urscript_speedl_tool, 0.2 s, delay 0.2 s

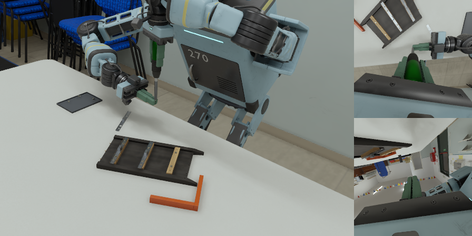R -36 581 1112, 78 14 -61, 62 0 79, 1. L -31 431 1102, 1 100 1, -53 0 85, 31. Base. Camera 1461, 4 50 87, 100 -8 0

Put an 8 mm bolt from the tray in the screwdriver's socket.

speedl(in_tool([0.000, -0.002, 0.000, 0.01, -0.01, 0.01]), a=5) # right
rq_move(217) # right
speedl(in_tool([0.000, 0.000, 0.000, 0.00, 0.00, 0.00]), a=5) # left
rq_move(255) # left
set_base([0.000, 0.000, 0.00])
